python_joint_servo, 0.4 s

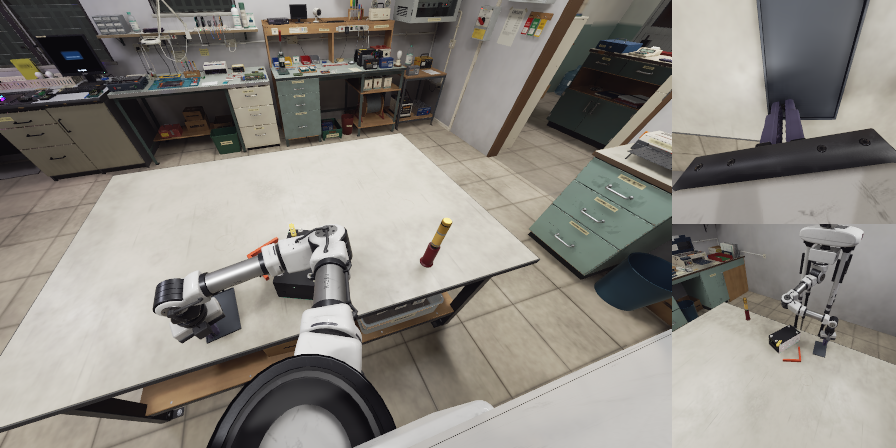R joints 24 73 -105 115 -112 85 74, 569 250 15, 0 0 -100, 36 -93 0, 6. Torso joints 680. Base. Head -17 47. Camera 246 -24 712, 66 -20 -73, -29 -96 0
arm.servo_j([0.422, 1.271, -1.831, 2.015, -1.951, 1.476, 1.283])
arm.gripper.move(0.006)
torso.move(0.680)
base.move(0.000, 0.000, 0.000)
head.move(-0.298, 0.813)

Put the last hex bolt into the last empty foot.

arm.servo_j([0.427, 1.281, -1.821, 2.029, -1.940, 1.485, 1.288])
head.move(-0.296, 0.813)
